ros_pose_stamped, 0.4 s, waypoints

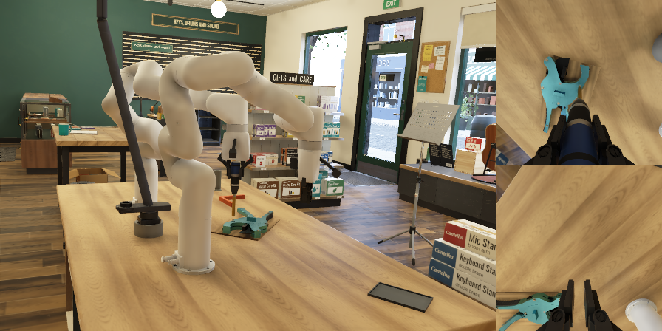R 431 -331 961, 1 0 -100, -70 -71 0, 14. L 308 -32 981, 1 -1 -100, -87 50 -2, 35. Camera -349 -1552 1293, 42 89 -17, 91 -41 6
right_pose: {position: {x: 0.4310, y: -0.3313, z: 0.9613}, orientation: {x: 0.925, y: -0.379, z: 0.004, w: 0.000}}
right_gripper: {position: 0.0135}
left_pose: {position: {x: 0.3077, y: -0.0322, z: 0.9812}, orientation: {x: -0.500, y: 0.866, z: -0.009, w: 0.000}}
left_gripper: {position: 0.0346}

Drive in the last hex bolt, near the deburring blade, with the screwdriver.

left_pose: {position: {x: 0.3077, y: -0.0329, z: 0.9706}, orientation: {x: -0.500, y: 0.866, z: -0.009, w: 0.001}}
left_gripper: {position: 0.0204}
